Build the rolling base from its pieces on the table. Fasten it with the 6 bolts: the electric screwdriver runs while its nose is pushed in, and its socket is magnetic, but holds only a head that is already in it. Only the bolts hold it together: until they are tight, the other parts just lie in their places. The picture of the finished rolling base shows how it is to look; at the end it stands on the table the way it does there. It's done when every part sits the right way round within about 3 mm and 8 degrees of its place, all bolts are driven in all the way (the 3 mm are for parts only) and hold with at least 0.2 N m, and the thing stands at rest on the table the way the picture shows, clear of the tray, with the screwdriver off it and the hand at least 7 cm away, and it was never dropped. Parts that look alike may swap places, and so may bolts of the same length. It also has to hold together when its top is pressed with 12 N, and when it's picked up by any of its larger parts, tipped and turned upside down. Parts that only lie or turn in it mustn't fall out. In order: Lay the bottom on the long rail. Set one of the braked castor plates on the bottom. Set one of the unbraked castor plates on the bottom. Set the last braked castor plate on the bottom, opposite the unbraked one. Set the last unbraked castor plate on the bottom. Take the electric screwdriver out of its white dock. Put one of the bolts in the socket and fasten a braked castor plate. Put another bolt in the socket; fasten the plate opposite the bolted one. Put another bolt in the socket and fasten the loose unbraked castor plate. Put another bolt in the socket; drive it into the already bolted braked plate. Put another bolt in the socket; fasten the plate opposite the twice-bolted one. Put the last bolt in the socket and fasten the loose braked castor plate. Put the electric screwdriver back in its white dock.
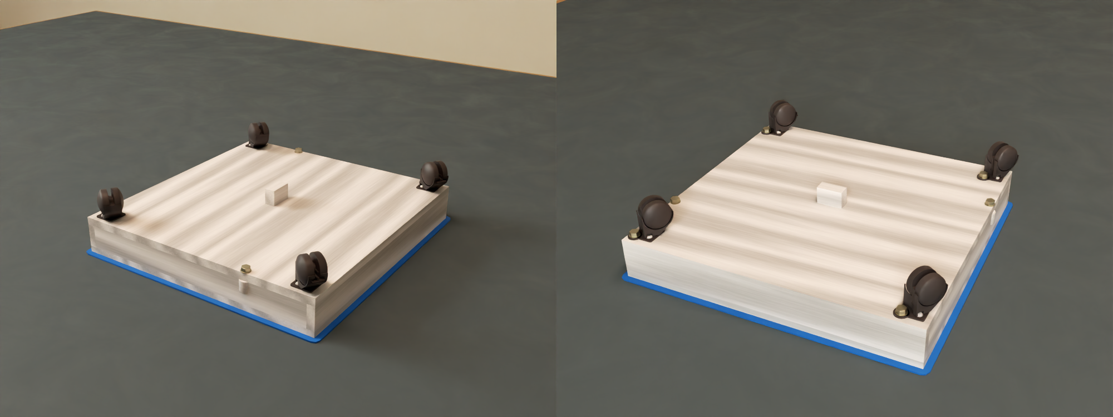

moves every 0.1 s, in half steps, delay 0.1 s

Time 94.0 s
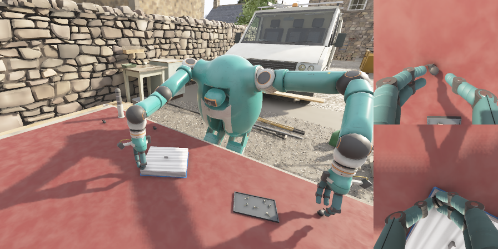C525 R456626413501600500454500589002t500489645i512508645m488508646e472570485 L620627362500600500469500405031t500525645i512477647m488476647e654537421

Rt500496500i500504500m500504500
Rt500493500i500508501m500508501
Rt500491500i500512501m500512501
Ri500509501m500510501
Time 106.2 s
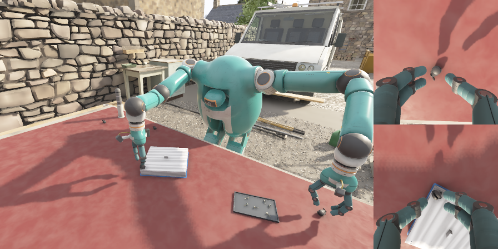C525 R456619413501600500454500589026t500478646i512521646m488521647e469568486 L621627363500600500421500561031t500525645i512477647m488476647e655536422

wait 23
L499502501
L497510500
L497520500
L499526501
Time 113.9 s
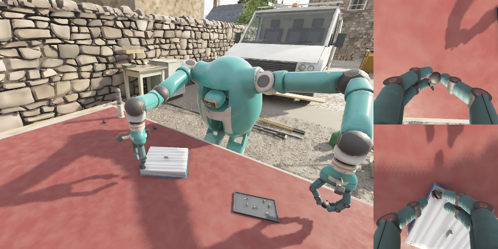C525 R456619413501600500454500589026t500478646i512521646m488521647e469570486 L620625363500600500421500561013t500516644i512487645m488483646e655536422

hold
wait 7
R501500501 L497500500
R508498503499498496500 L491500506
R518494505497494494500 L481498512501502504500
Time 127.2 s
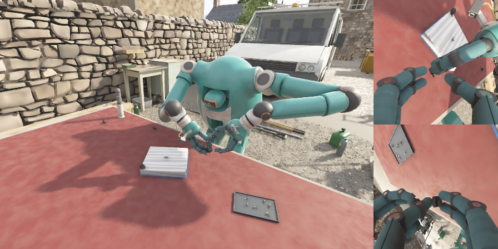C525 R526613425565574482441564550010t500487646i512513647m488514647e475601501 L536605423435574519454442568029t500524645i512478646m488477647e647551415

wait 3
R497500503
R489500505501500504500
R476502512504500507500
R460502519505502511500
R442504526507504519500
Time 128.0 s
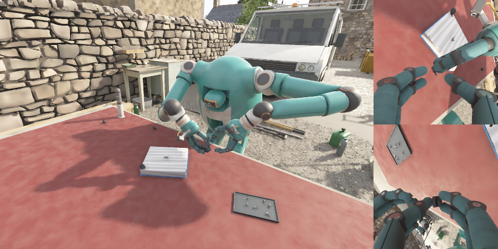C525 R523613427562577484439560551010t500487646i512513647m488514647e472601503 L536605423435574519454442568029t500524645i512478646m488477647e647551415

R424504531508504523500
R415504535511504526500
R410504537512504527500e435462521
R410504537511504528500e422448525
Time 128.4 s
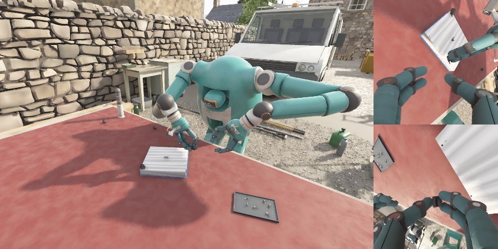C525 R506614434547587487432546557010t500487646i512513647m488514647e461596507 L536605423435574519454442568029t500524645i512478646m488477647e648551415

R409504538511504528500e427446528
R412506538509504527500e440450530
R412506538509504527500e446450533 L500498500
R410506539511506528500e448448533
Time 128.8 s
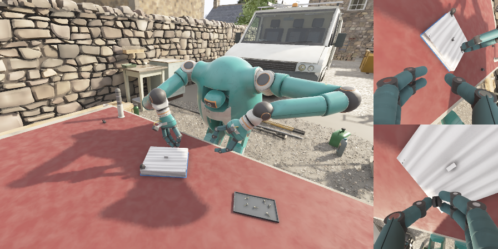C525 R486615443528596492426526562010t500487646i512513647m488514647e447585514 L536605423435574519454442568029t500523645i512478646m488477647e648550415

R410506539511506528500e453448535
R414506538509504527500
R420508535508504526500
R437516527505504520500
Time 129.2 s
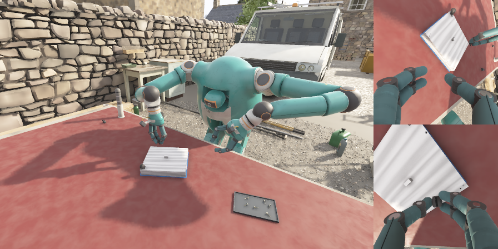C525 R466617451507600499425506566010t500487646i512513647m488514647e439577521 L535605423435574519454442568029t500524645i512478646m488477647e647550415

R463524516503502511500
R484528507503500506500
R497526503
R501518499
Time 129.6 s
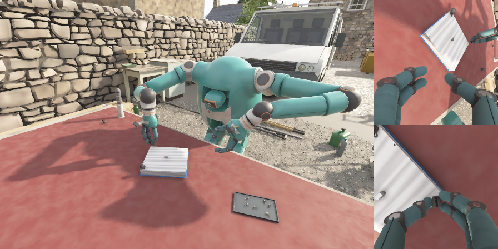C525 R459622454499600501426499567009t500487646i512513647m488514647e438578524 L536605423435574519454442568029t500524645i512478646m488477647e647550415

R501508499
hold
hold
hold
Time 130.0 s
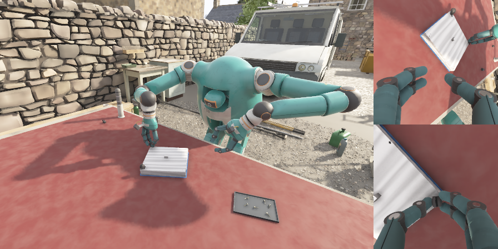C525 R459624454499600501426499567009t500487646i512513647m488514647e438578524 L536605423435574519454442568029t500523645i512478646m488477647e647550415

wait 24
R499502501499500501500
R499504501497502503500
R499504501
R500504500
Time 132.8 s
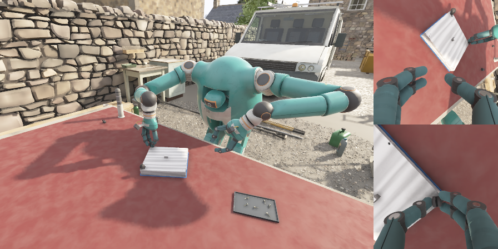C525 R459624454498600500427499568009t500487646i512513647m488514647e438579524 L536605423435574519454442568029t500523645i512478646m488477647e647550415

R500506500
hold
R500504500
R500504500
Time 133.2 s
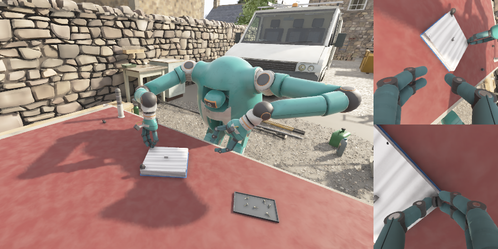C525 R459625454498600500427499568009t500487646i512513647m488514647e438579525 L536605423435574519454442568029t500524645i512478646m488477647e647550415

R501506501
R501506501
R500504500
hold
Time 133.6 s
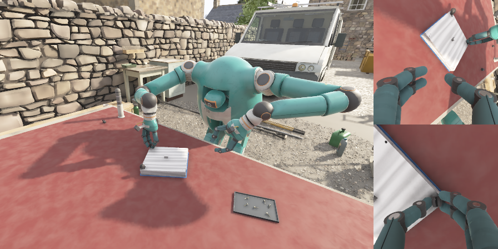C525 R459626454498600500427499568009t500487646i512513647m488514647e438580525 L536605423435574519454442568029t500523645i512478646m488477647e647550415

hold
hold
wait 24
Rt500507497i500495498m500493497
Rt500502499i500498499m500498499
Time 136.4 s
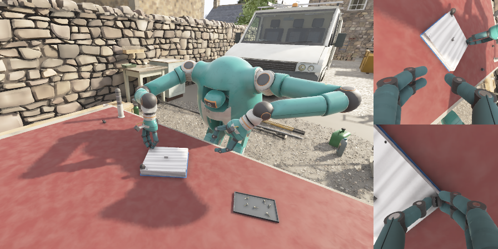C525 R459626454498600500427499568010t500486646i512513647m488514647e438580525 L536605423435574519454442568029t500523645i512478646m488477647e647550415

Rt500499500i500501500m500501500
Rt500498500i500502500m500502500
Rt500499500i500501500m500501500
Rt500499500i500502500m500502500
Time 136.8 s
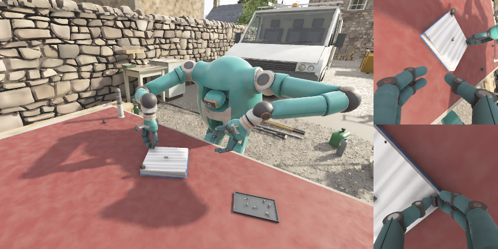C525 R459626455498600500427499568014t500484646i512515647m488516648e438580525 L536605423435574519454442568029t500523645i512478646m488477647e647550415

Rt500498500i500502500m500502500
hold
Ri500500499m500500499
Rt500500499
Rt500498499i500502500m500502499
Rm500502500
hold
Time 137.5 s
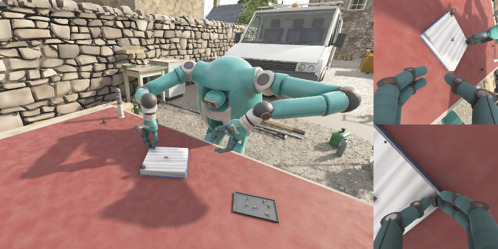C525 R459626455498600500427499568017t500482646i512516646m488517647e438580525 L536605423435574519454442568029t500523645i512478646m488477647e647550415

hold
hold
R500494500
R500484500
R500472500
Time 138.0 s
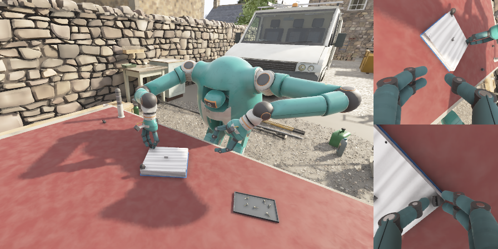C525 R459624455498600500427499568020t500481645i512518647m488518647e438579525 L535605423435574519454442568029t500524645i512478646m488477647e647550415

R501466501
R500470500e494480497
R500480500
R500490500
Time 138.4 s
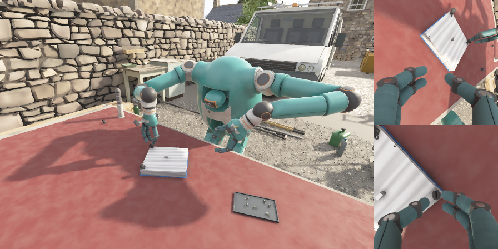C525 R459619455498600500426499568020t500481645i512518647m488518647e437576524 L536605423435574519454442568029t500524645i512478646m488477647e647550415

hold
hold
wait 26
R499498501
R484492515500506500500
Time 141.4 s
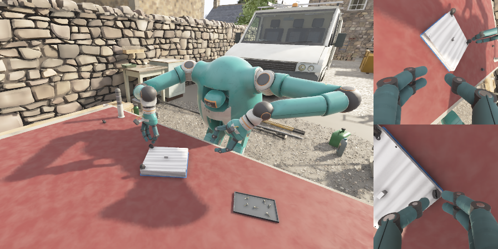C525 R458618455498600500427499568020t500481645i512518647m488518647e437575524 L536605423435574519454442568029t500524645i512478646m488477647e647550415

R464486532499512499500t500499500i500501500m500501500
R444492551499520499500
R431502564500524500500i500502500
R424506571500528500500i500501500
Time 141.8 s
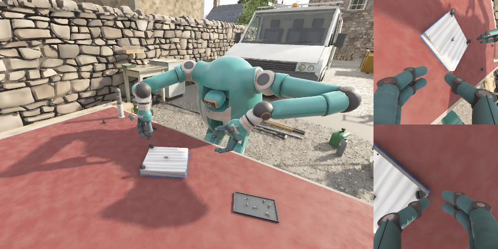C525 R446617467498600500438499579022t500480645i512519647m488519647e433574536 L535605423435574519454442568029t500524645i512478646m488477647e647550415

R424506571500528500500t500499500i500501500m500501500
R425506572500526500500e484480582
R425506572500528500500t500499500i500501500m500501500
R424506571500528500500
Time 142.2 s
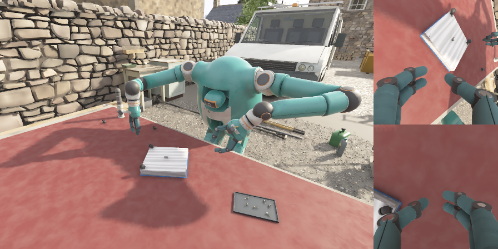C525 R431618480499600499454500589023t500479645i512520647m488520647e429571554 L536605423435574519454442567029t500523645i512478646m488477647e648551415

R422504569501526499500t500499500i500501500m500501500
R422506569501526499500
R422506569500528500500t500499500i500501500m500501500
R424506571500528500500
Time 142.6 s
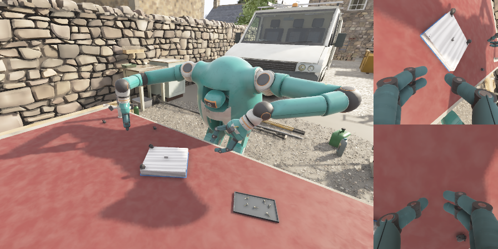C525 R415619495499600500473500596025t500478645i512521647m488521647e429566568 L536605423435574519454442568029t500523645i512478646m488477647e648550415

R424506571500528500500t500499500i500501500m500501500
R422506569500528500500e506470541
R422506569500526500500t500499500i500501500m500501500
R421506571500526500500
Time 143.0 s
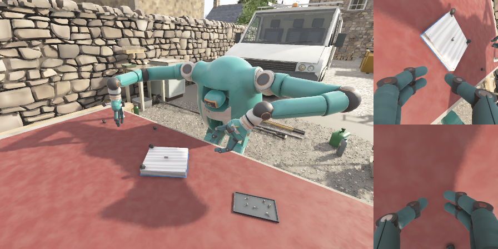C525 R398620511500600500493500600027t500477645i512521647m488522647e431560578 L535605423435574519454442568029t500524645i512478646m488477647e648550415

R424508571500528500500t500499500i500501500m500501500
R424504571501528501500
R425506569501526501500t500499500i500501500m500501500
R424508571500528500500
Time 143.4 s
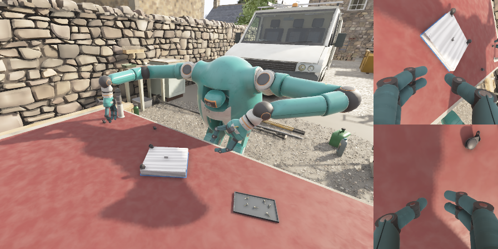C525 R381622526500600500514500599029t500476645i512522647m488522647e431559581 L536605423435574519454442568029t500523645i512478646m488477647e648550415

R424506568500528500500t500499500i500501500m500501500
R427506565501526501500
R435510560501522501500
R457518539501514501500
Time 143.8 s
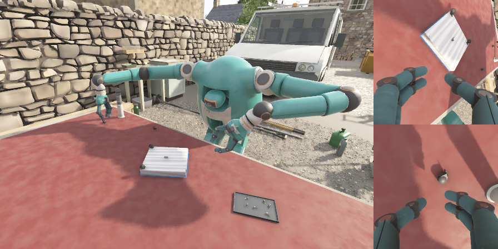C525 R366623541501600500533500594030t500476646i512523647m488523647e430561577 L536605423435574519454442568029t500523645i512478646m488477647e647550415

R483524517501506501500
R497516503
hold
hold
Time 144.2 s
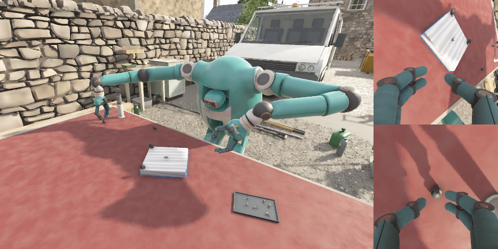C525 R363627543500600500535500594030t500476646i512523647m488523647e430562575 L536605423435574519454442568029t500524645i512478646m488477647e647550415

hold
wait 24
R500506500500502500500
R499514501500504500500
R497522503
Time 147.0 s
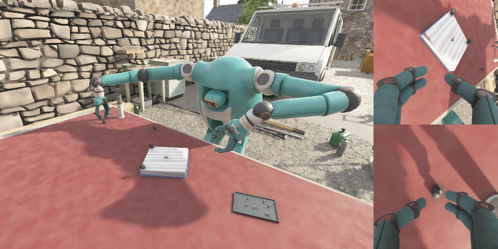C525 R363627543500600500536500593030t500476646i512523647m488523647e430563575 L536605423435574519454442568029t500524645i512478646m488477647e647550415

R499526501
R500526500
R501522501
R500514500
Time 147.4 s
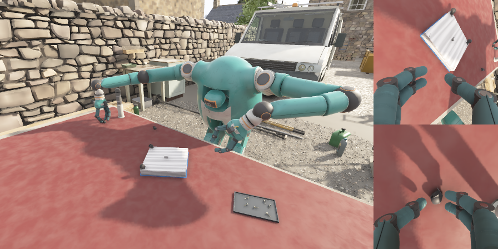C525 R363633543500600500537500593030t500476646i512523647m488523647e430566573 L536605423435574519454442568029t500524645i512478646m488477647e647550415

R500506500
hold
R500500500
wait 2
R500502500
R500504500
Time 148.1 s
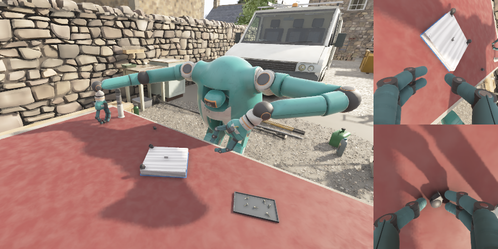C525 R363634543500600500537500593030t500476646i512523647m488523647e430566573 L536605423435574519454442568029t500523645i512478646m488477647e647550415

hold
R500502500t500507500i500494500m500494500
Rt500511500
Rt500507500
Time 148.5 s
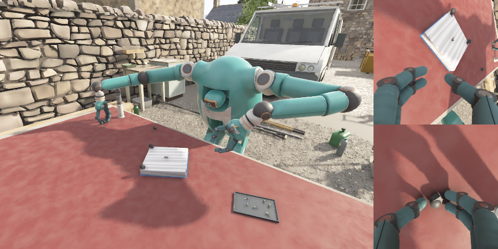C525 R363634543500600500537500593026t500478646i512521647m488522647e431566573 L536605423435574519454442568029t500524645i512478646m488477647e647550415

Rt500505500i500494500m500494500
Rt500501500i500499500m500494500
Rt500504499i500496499m500498499
R500504497t500508497i500494498m500497498
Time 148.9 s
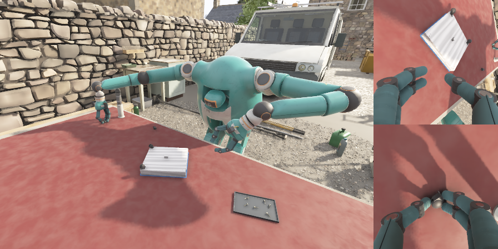C525 R363634543500600500537500593017t500483646i512518647m488516647e430566573 L536605423435574519454442568029t500523645i512478646m488477647e647550415

Rt500511495i500491496m500495497
Ri500492497
Rt500510496i500491497m500493498
Ri500492498
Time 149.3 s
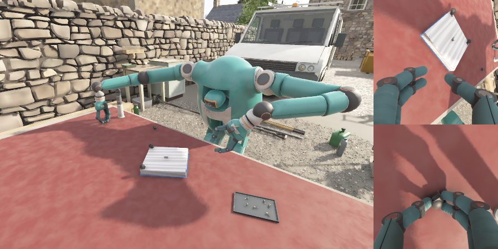C525 R363634543500600500537500593014t500485645i512517646m488516646e430567573 L536605423435574519454442568029t500523645i512478646m488477647e647550415

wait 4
R500500500
R500494500
R500482500
R499466501
R499456501
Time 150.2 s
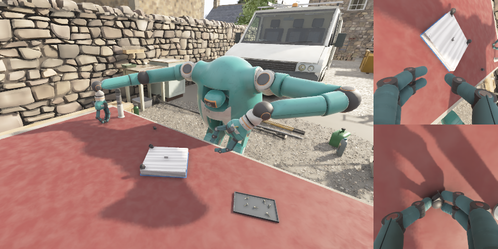C525 R363632543500600500537500593014t500485645i512517647m488516646e430565574 L535605423435574519454442568029t500524645i512478646m488477647e647550415

R499462501
R500474500
R500488500500502500500m500494498
R500496500
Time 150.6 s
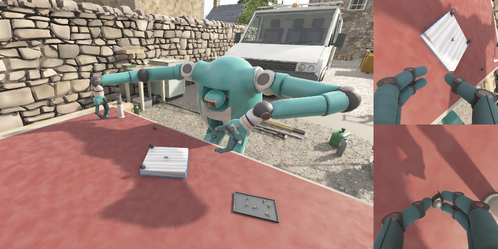C525 R363625543500600500537500593014t500485645i512517647m488516646e430562575 L536605423435574519454442568029t500523645i512478646m488477647e647550415

R501500501500500500500
hold
hold
hold
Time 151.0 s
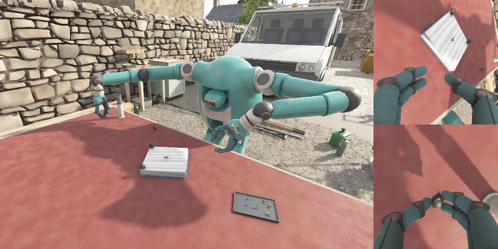C525 R363625543500600500537500593014t500485645i512517647m488516646e430562575 L536605423435574519454442568029t500523645i512478646m488477647e647550415

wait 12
Ri500491497
hold
hold
hold
hold
hold
hold
hold
hold
hold
R504500496499498499500 L496500504
R513498490500496497500 L489500508
R527496479499490493500 L476500521501498499500
R544494468496484490500 L461500532503496500500m500501499
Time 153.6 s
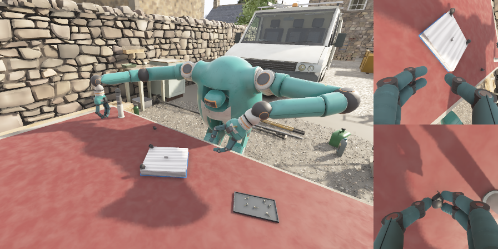C525 R366624541502600500534500594014t500485645i512517647m488516646e430562576 L533605425435574518453442567029t500524645i512478646m488477647e645553413

R562492457493478487500 L445498544503496500500
R576490449493474484500 L433496554503496500500m500501500
R583490442492472483500 L425494561506496500500t500498500i500501500m500502500
R586490439490472481500 L421494562506494500500t500493498i500505499m500506499
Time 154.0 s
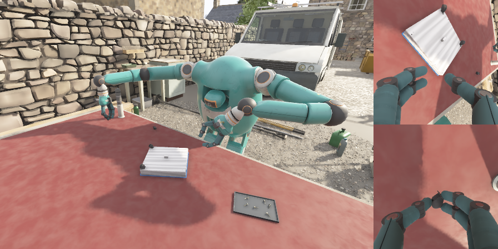C525 R382622530513599496516502599014t500485645i512517647m488516646e432562580 L519604436434573519452440564028t500523645i512478646m488478647e630565407

R586490439489472480500e500502500 L423496561504494499500t500489497i500508498m500509498
R586490439488472481500 L423496561504494499500t500501500i500500501m500499500
R584490441486472483500 L423496561504494501500t500505502i500497501
R583490439486472483500 L424496562504496501500t500506502i500496501m500495501e392530507
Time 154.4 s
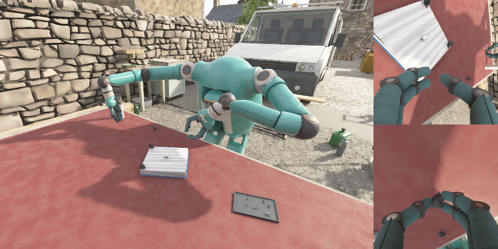C525 R401620517527596492496509599014t500485645i512517647m488516646e432563580 L502604449434573518449438560021t500520644i512481646m488481646e606577405

R583492439486472483500 L425498561506496500500
R584492441483472483500t500509497 L424496562506494500500
R586492442483474483500 L424498562506494500500
R587490441483474483500 L425498561503496500500
